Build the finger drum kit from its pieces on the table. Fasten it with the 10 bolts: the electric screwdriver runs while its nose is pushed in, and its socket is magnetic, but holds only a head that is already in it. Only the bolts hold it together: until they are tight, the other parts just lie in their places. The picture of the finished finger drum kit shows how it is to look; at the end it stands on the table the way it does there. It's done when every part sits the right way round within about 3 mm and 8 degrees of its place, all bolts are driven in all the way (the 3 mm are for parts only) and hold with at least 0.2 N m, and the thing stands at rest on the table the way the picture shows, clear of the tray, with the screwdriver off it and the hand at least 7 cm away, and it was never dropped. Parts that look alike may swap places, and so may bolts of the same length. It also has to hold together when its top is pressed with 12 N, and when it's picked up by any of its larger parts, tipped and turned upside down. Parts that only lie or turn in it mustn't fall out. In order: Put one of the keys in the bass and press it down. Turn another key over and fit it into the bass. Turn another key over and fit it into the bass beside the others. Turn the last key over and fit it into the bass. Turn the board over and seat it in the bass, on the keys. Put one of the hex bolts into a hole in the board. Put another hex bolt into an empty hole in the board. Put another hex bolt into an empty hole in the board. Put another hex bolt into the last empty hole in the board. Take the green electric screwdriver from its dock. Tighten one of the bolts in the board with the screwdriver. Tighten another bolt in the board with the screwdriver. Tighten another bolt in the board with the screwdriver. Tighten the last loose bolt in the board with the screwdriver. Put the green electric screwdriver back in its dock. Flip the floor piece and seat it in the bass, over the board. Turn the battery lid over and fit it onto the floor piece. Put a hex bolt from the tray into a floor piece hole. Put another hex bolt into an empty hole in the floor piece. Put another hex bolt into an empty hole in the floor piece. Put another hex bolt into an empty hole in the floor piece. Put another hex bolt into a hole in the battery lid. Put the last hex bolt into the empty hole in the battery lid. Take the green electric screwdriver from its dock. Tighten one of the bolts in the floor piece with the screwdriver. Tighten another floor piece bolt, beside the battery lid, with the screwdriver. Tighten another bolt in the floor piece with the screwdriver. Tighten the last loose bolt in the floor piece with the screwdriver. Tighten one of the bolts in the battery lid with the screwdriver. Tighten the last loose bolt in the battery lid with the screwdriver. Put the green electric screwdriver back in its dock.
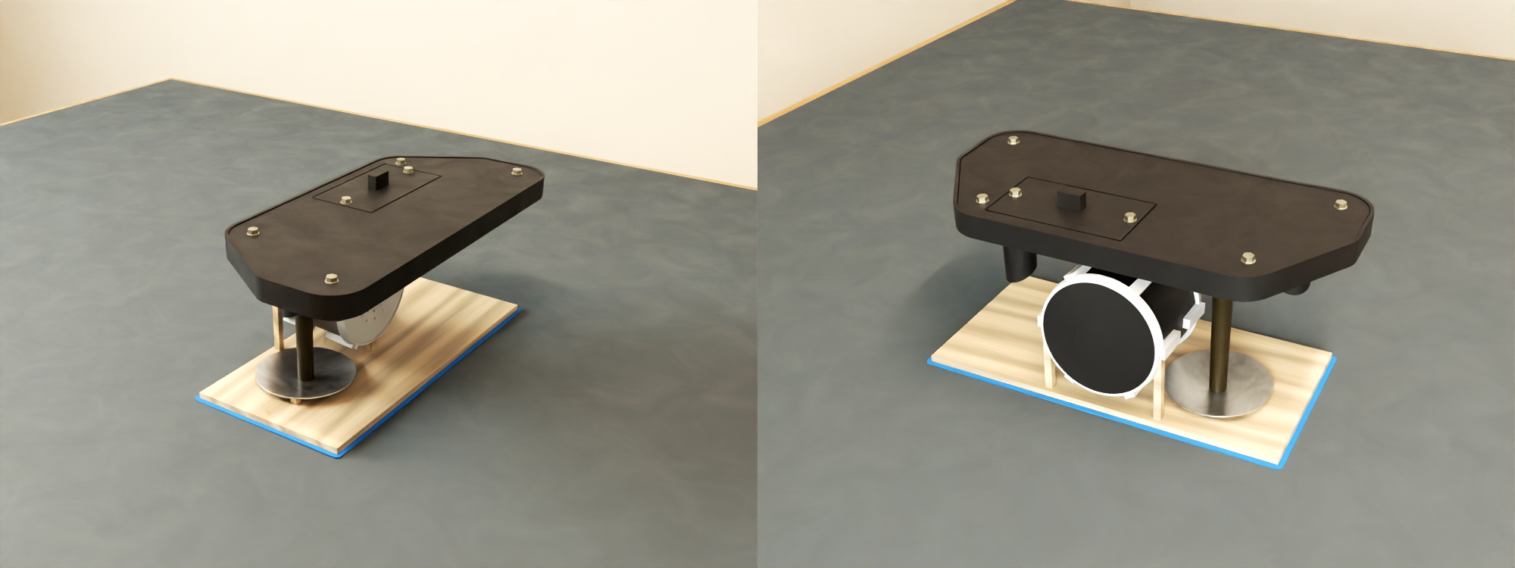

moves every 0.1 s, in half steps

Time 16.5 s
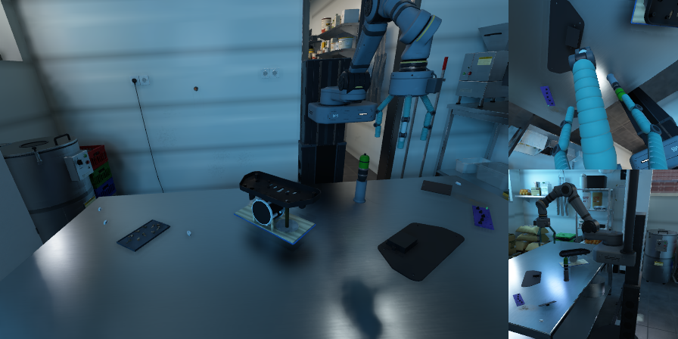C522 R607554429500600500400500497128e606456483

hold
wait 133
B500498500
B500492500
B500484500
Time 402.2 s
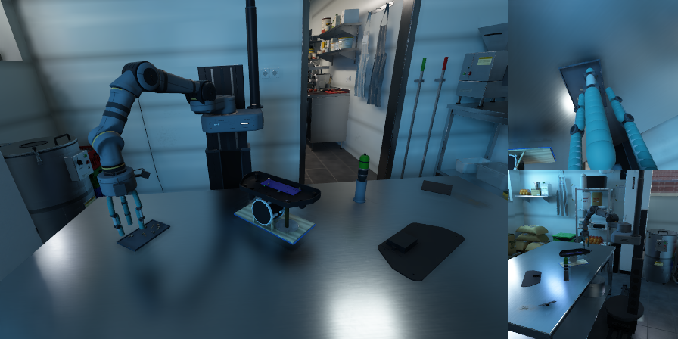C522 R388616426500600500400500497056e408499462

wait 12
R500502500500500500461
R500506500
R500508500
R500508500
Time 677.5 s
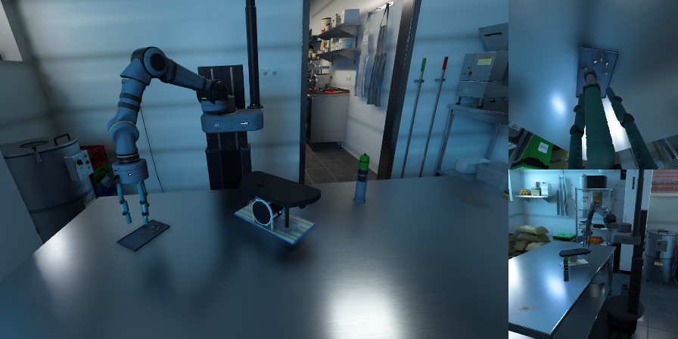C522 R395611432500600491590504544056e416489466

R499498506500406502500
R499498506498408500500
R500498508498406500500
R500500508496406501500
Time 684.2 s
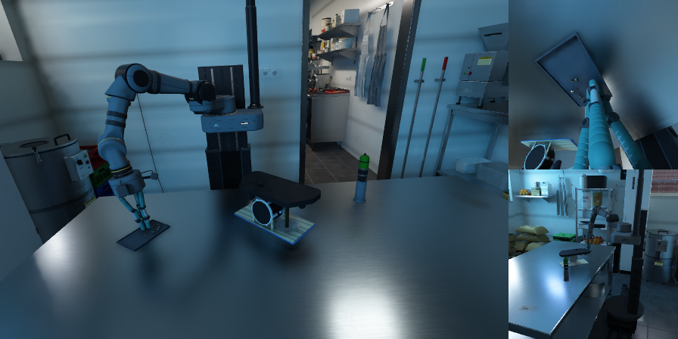C522 R395623438518598495406519528007e400500467

hold
hold
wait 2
R500498500
hold
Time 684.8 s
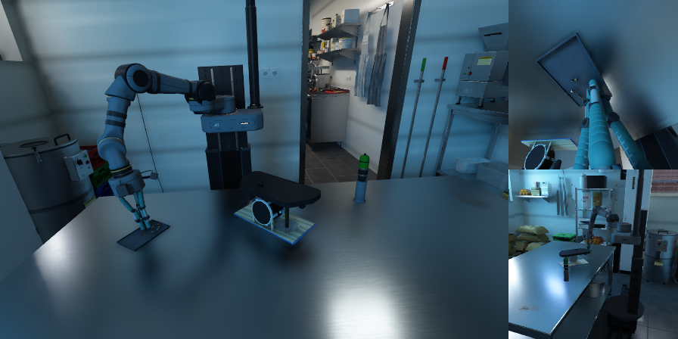C522 R394623438518598494406519528007e400500467

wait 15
R500498500
R502480500500498500500
R506460501500492502500
R524448508499478504500
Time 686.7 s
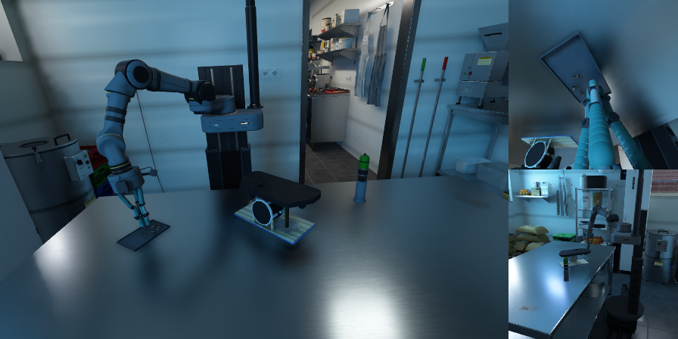C522 R395618438518598495405518525007e401496468

R547448513497464505500
R569450517495452507500
R582456523496444509500
R589462526496438509500
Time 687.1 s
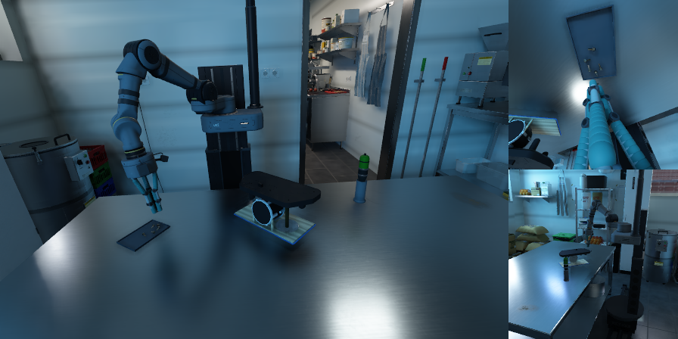C522 R408607442513599496401513491007e412482468

R590464525498434509500
R590466525500432508500
R592468525500428508500
R593470527502426508500
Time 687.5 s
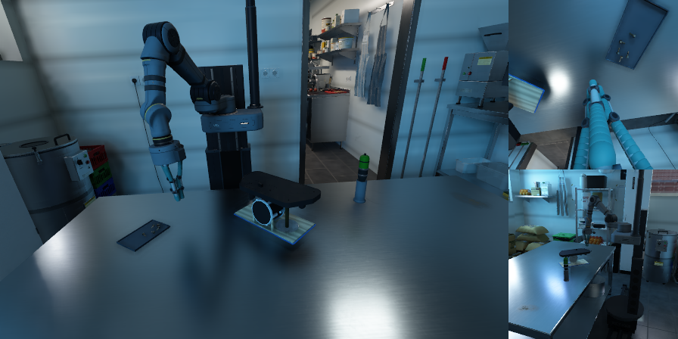C522 R428600447507600499419505442007e430471469

R591470527502426508500
R591468527503424507500
R589468526505424507500
R589470526505424507500
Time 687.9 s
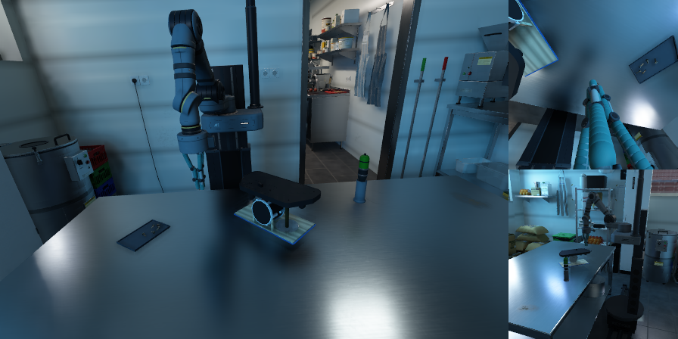C522 R448592453500600502463502407007e449464472

R590470525507424507500
R590470523509426504500
R588470524509428504500
R589472526509430504500
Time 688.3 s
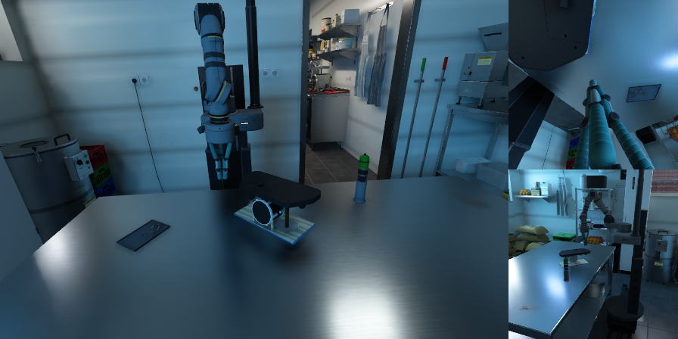C522 R468586459493600506520507402007e468459479

R590474525511434502500
R592476525513438502500
R592482525513440502500
R586492524510448500500
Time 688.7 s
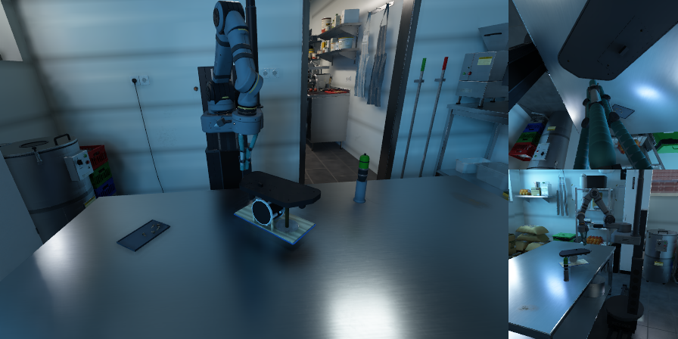C522 R488580464487599509563515424007e483457485

R578504522508456500500
R552522514508468500500
R528538507506480499500
R510538500502490498500
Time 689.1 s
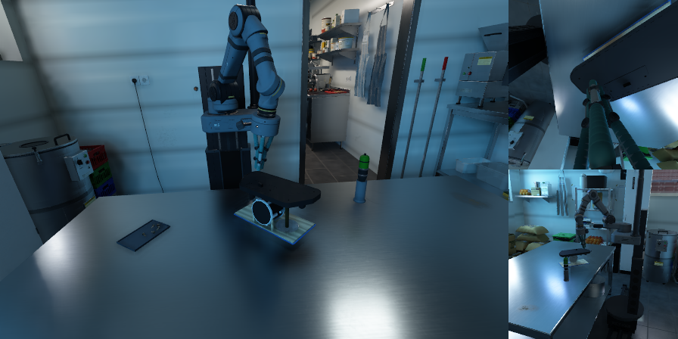C522 R500585468483598511580520444007e494462484

R502528500
hold
hold
R500500500
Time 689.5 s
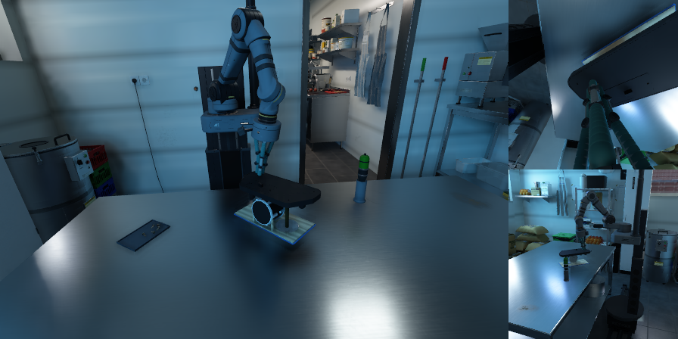C522 R500588468484598511581519445007e496464482

hold
hold
R500502498
R500504498
R500508498
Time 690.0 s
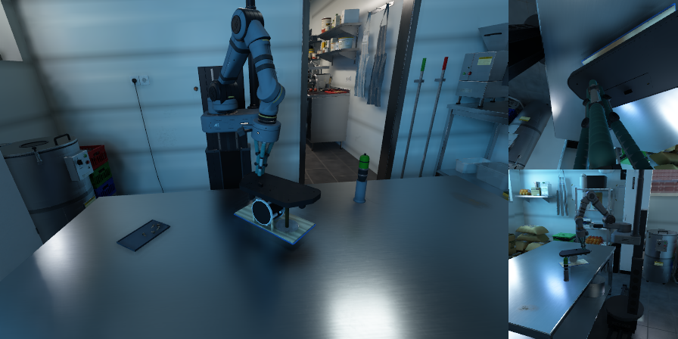C522 R500589467484598511581519445007e496464482

R500508500
R500508502
R498508502
R500510500
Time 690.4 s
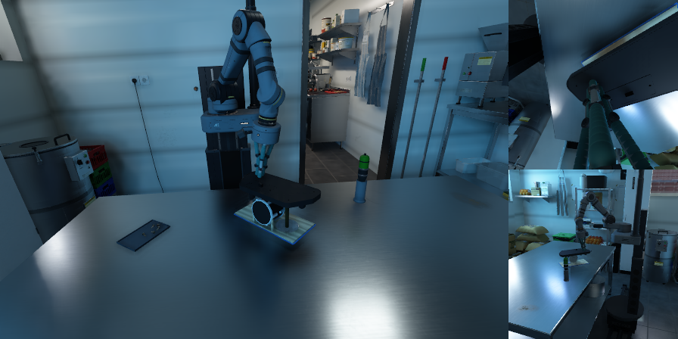C522 R500591468484598511581519445007e497465481

R500510498
R500500500
hold
hold
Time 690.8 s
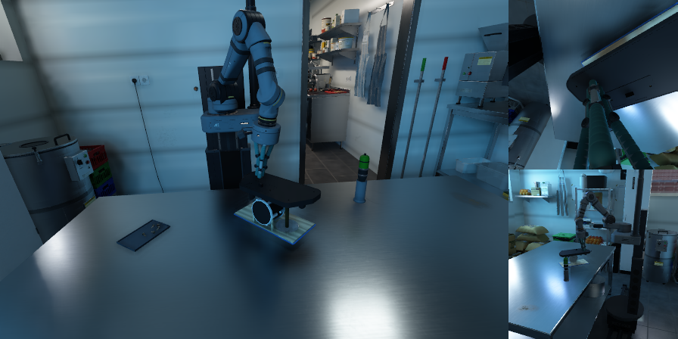C522 R500591468484598511581519445007e497465481

hold
hold
hold
hold
hold
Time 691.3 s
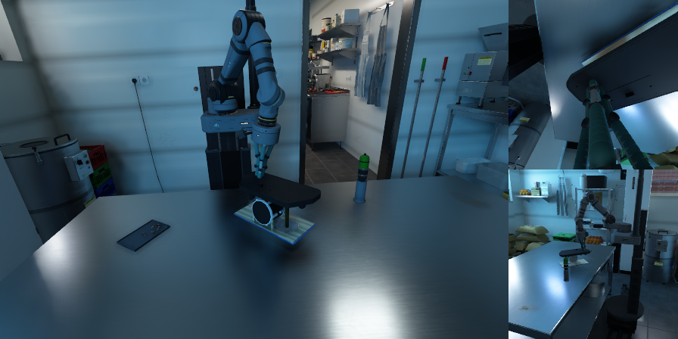C522 R500591468484598511581519445007e497465481

R502500498500500500511
hold
R500498500500500500514
R500496500
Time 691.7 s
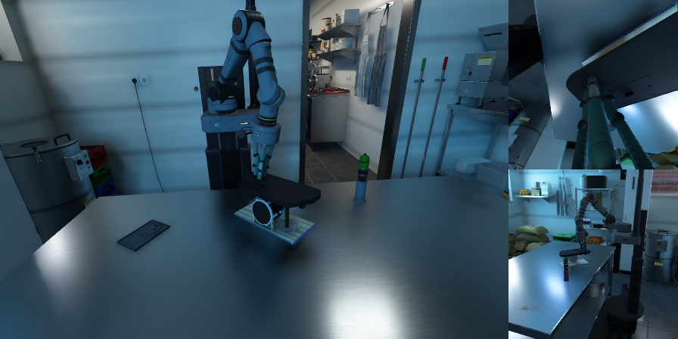C522 R500590467484598511581519445022e496465481

R500494500500500498519
R498486502497500493500
R495482505491500485500
R491482508486500478500
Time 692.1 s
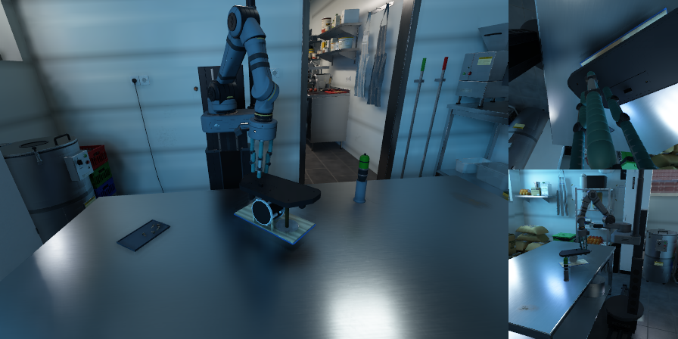C522 R500587468492600506583510444042e492462484

R489486506486500478500
R493494503491500487500
hold
hold
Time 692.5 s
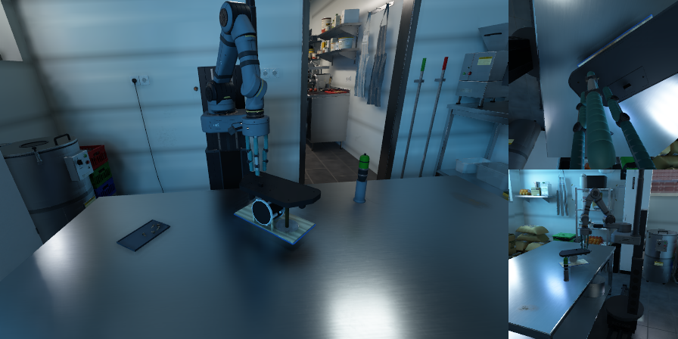C522 R499586469500600500583500444042e486458487

hold
hold
hold
hold
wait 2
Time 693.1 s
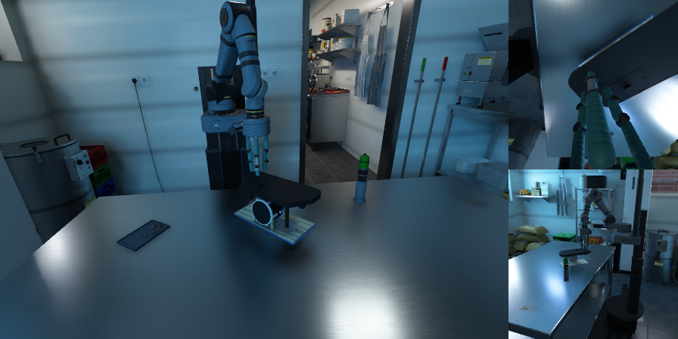C522 R499586469500600500583500444042e486458487

hold
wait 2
R500500500500498500475
R498504498500492500500
R498508498500486500500
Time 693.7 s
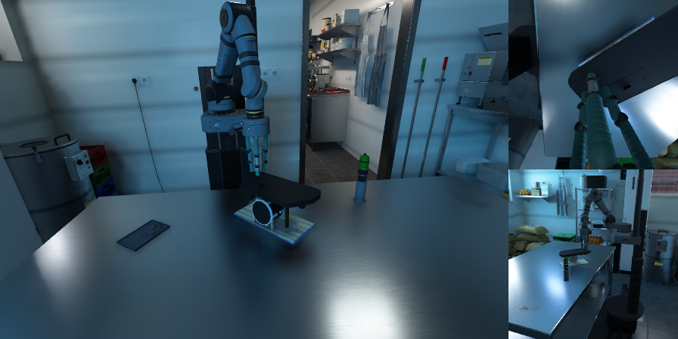C522 R498587469500600500585500448032e486458487

R498510498500484500500
R498510498500484500500
R500510498
R500508500
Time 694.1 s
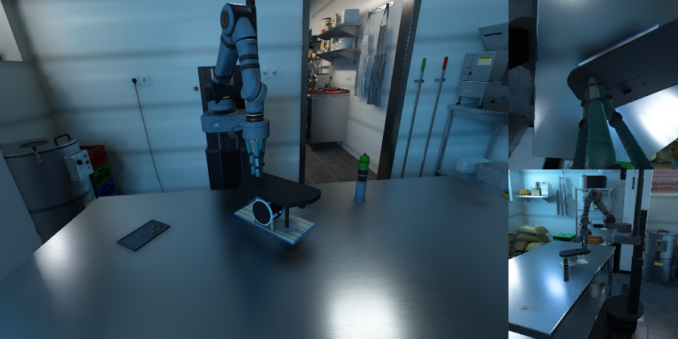C522 R498589468500600500589500455017e487460485

R500508500
R500508500
R500508500
R500508500
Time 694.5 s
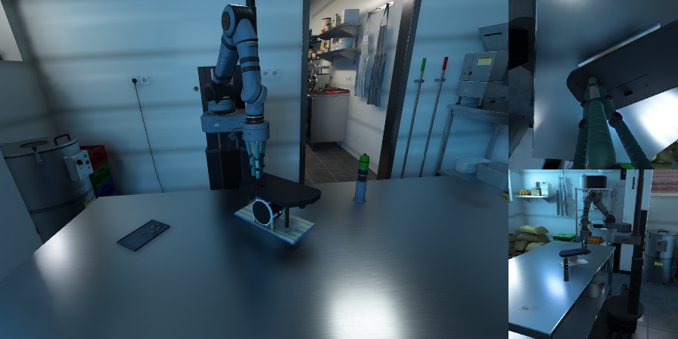C522 R498591468500600500589500455017e488461483

R502508500
R500508500
R500500500
hold
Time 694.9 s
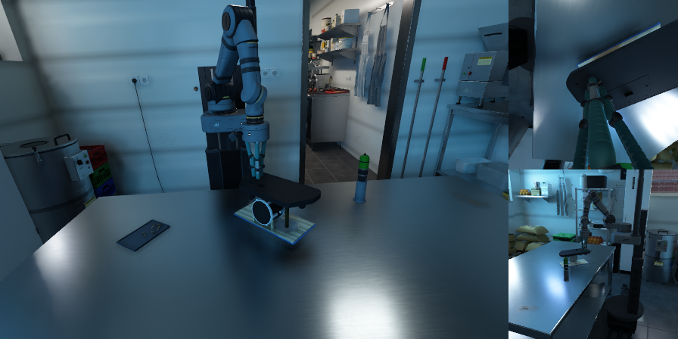C522 R498591468500600500589500455017e488461483

hold
hold
hold
hold
hold
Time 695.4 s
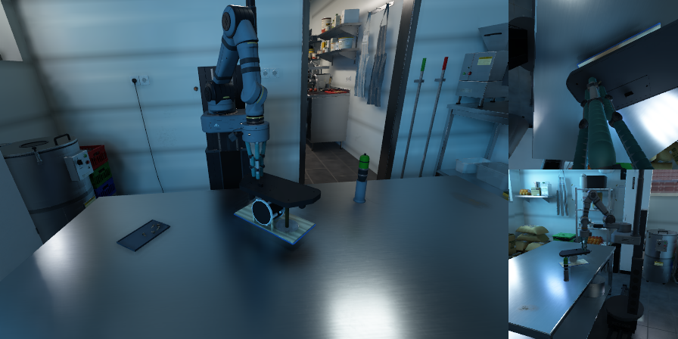C522 R498591468500600500589500455017e488461483

R500500500500500500490
R500502500
hold
hold
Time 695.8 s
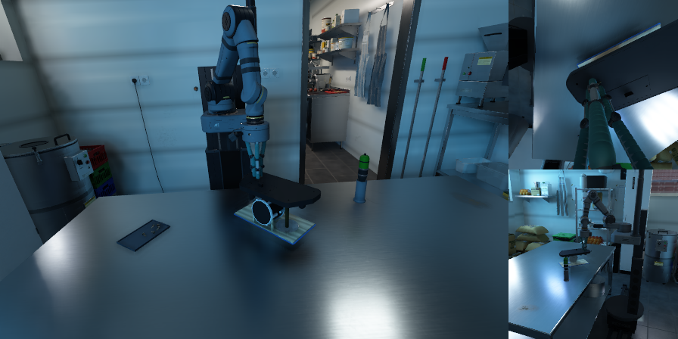C522 R498591468500600500589500455012e488461483

hold
hold
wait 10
R499492504502498502500
R498476511503494504500
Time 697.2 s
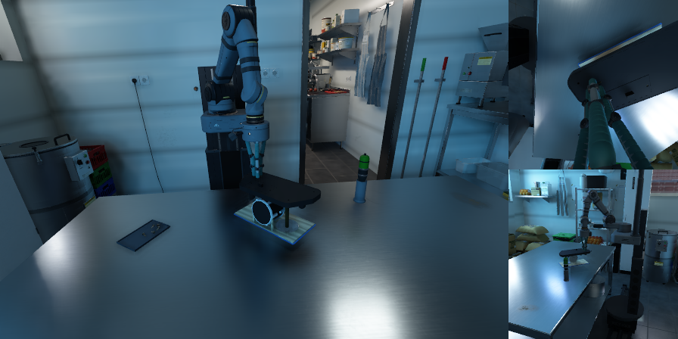C522 R498590469499600501590501456012e488461483

R496472521509480515500
R489480537516464531500
R489490537515454544500
R490494531508450549500
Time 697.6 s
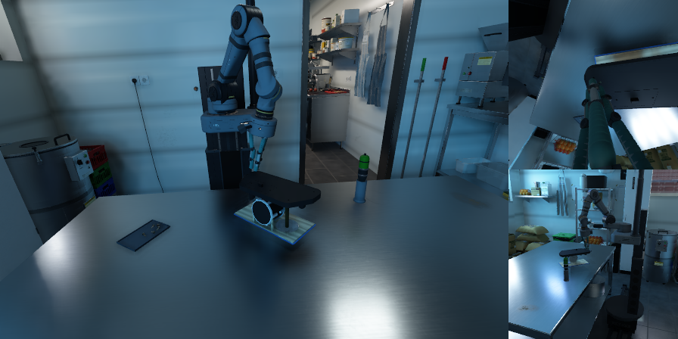C522 R496586476474596507595527483012e496460488

R490494524502450551500
R490494520495450550500
R491496516491450549500
R494496513487450547500
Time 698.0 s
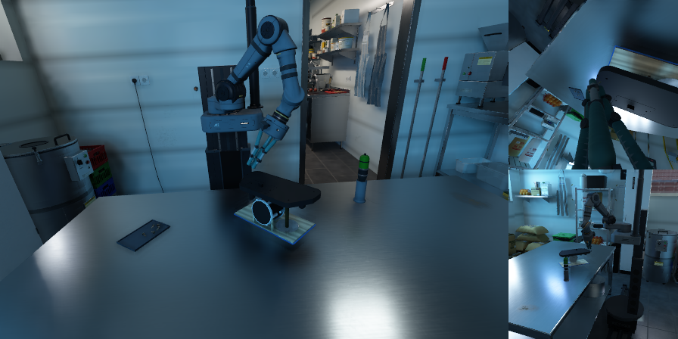C522 R493585480442581488579559515012e518467496

R496496511482452544500
R496496511480452543500
R496494513479452541500
R498494513477452537500
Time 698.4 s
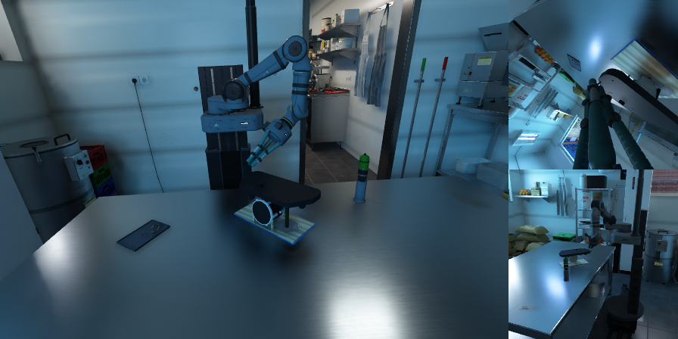C522 R492584483431555454548583527012e541482514

R498496511476452533500
R498496511476454533500
R500500510477460529500
R502506510482466522500
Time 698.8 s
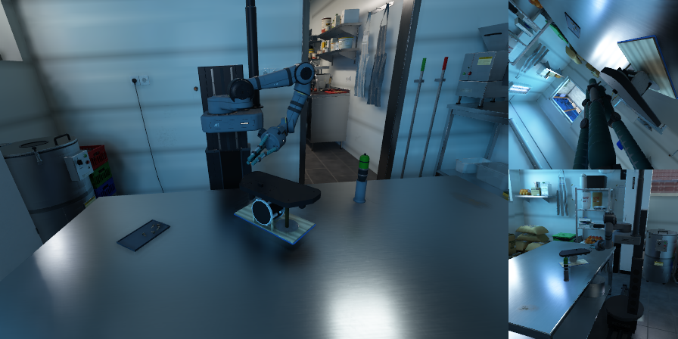C522 R492583485442528424518596521012e553504542

R499506506490480512500
hold
R500500498502500500500
R500500498
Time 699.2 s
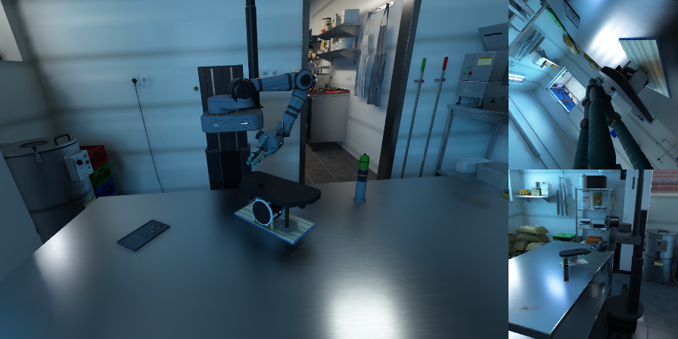C522 R492584485446524420514597520012e554511551

hold
R500500502
hold
hold
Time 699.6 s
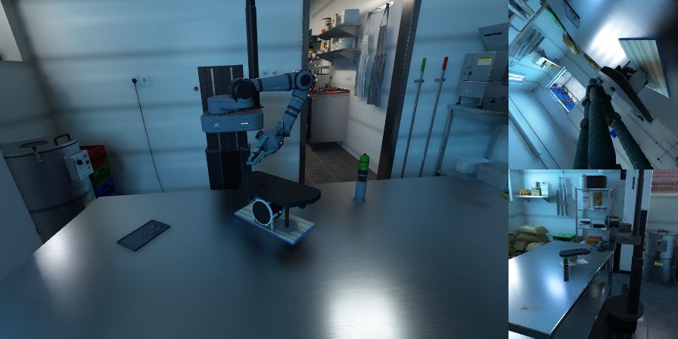C522 R492584485446524420514597520012e554511552

hold
hold
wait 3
R505502493
R513506483
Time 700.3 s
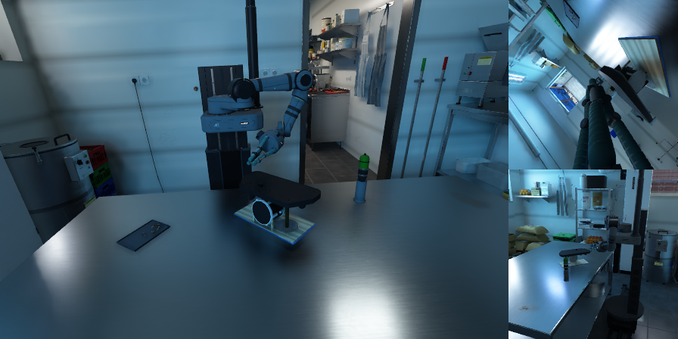C522 R493584484445524420514597520012e554511551

R518510476
R521512471
R518514478
R510514488
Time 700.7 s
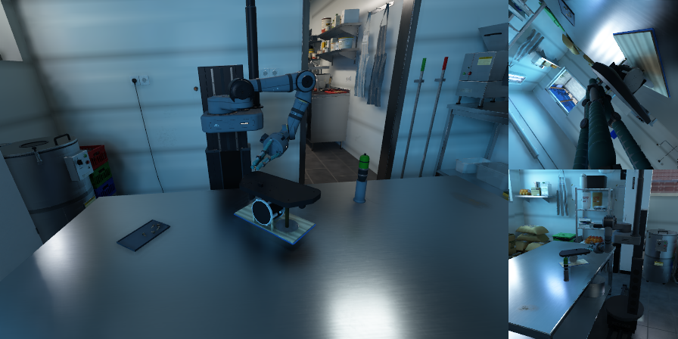C522 R497587479445524420514597520012e555512542

R505510495500496500500
hold
R500502500
hold
hold
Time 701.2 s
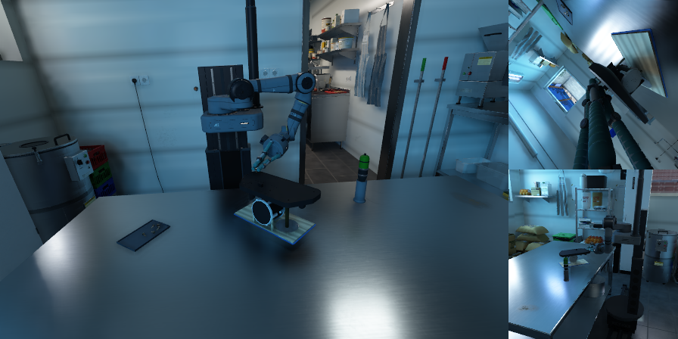C522 R497588479446524419514597520012e555514542

hold
R500502500
R500504500
R500506500
R500506500
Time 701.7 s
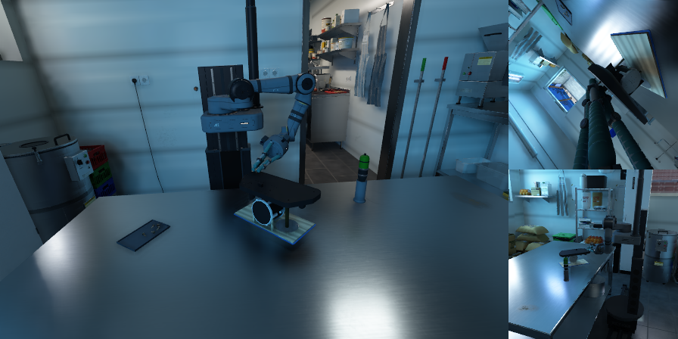C522 R497589479446524419513597520012e555515542

R500506500
R500506500
R500506500
R502506500
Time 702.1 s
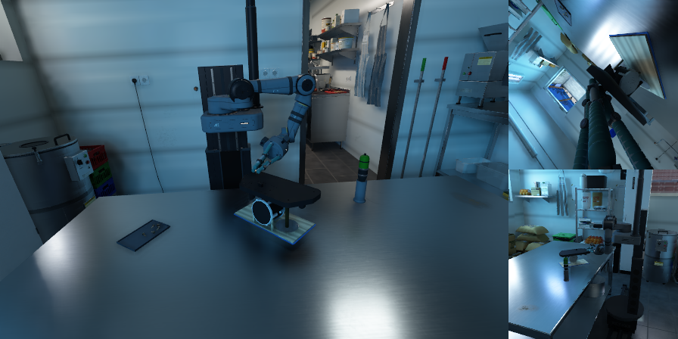C522 R497590479446524419513597520012e555516542

R500506500
R500500500
hold
hold
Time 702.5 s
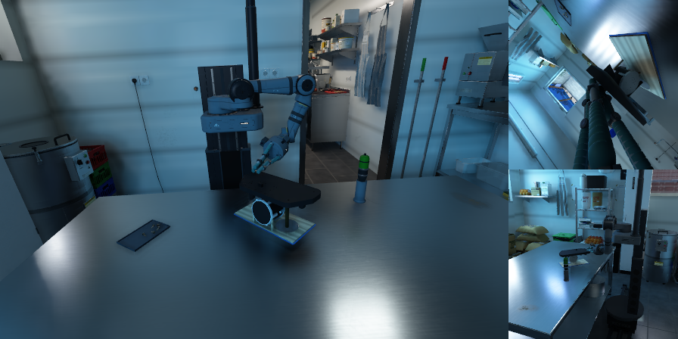C522 R497590479446524419514597520012e555516542

hold
hold
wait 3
R500500500500500500514
R502498502500500500506
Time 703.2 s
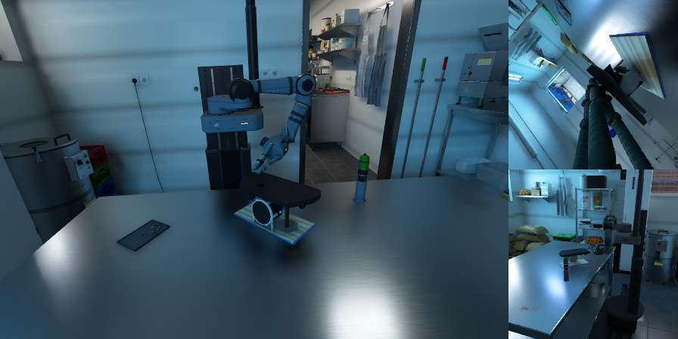C522 R497590479446524419513597520017e555516542

hold
hold
R500500500
R500498500
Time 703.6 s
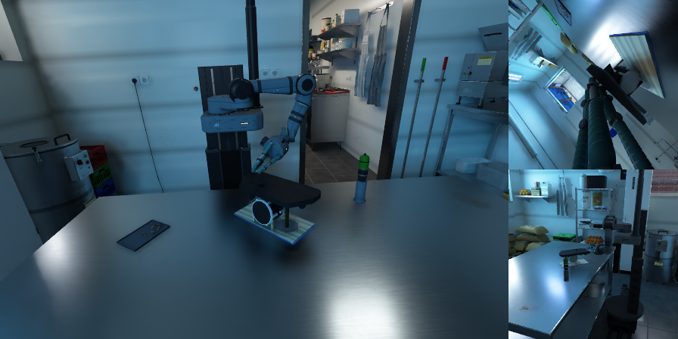C522 R498590479446524419513597520018e555516542

R498492500
R497480505
R491476514
R482480524
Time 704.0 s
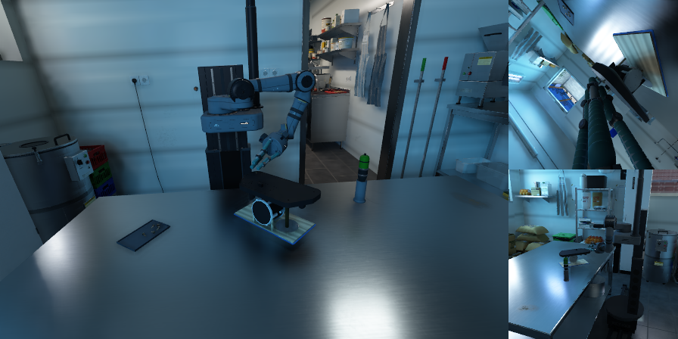C522 R496586481446525419514597520018e555512544

R479486529
R481490526
R485494519
hold
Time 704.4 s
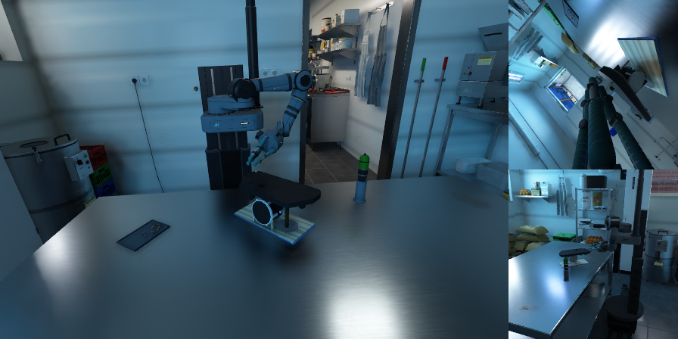C522 R493584486447524419514597520018e554512553

hold
hold
hold
hold
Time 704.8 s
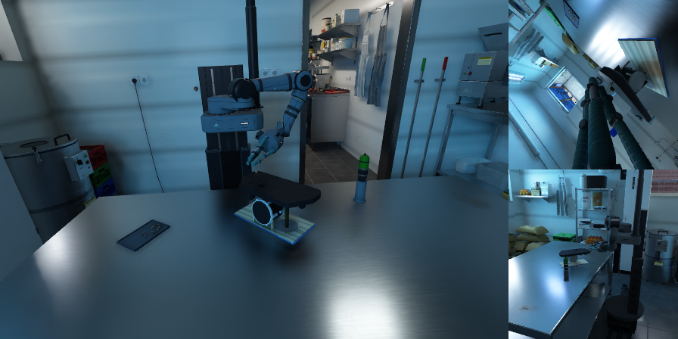C522 R493584486446524419514597520018e554512553

hold
hold
hold
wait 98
R500500500500500500538
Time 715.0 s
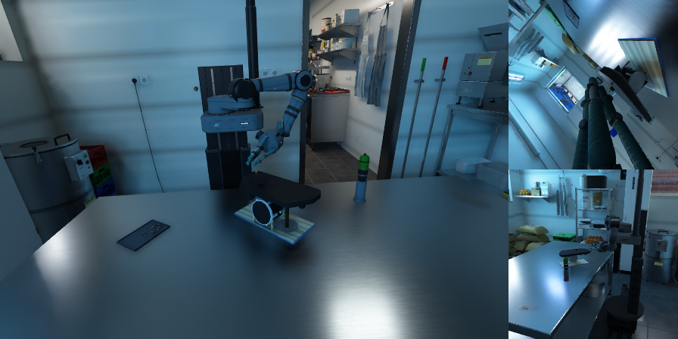C522 R493584486446524419514597520018e554512553

R498486498498504490500
R493468497497508474500
R480470490495514454500e442404464
R466486480494522436500e398394438
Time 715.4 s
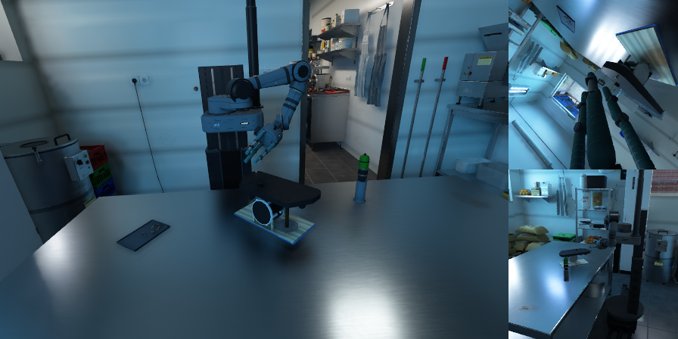C522 R491579485447533422533593517044e547499549

R456500474494528428500e370396417
R457508476496534425500e362406411
R461508479496540429500e363420413
R466508482497544431500
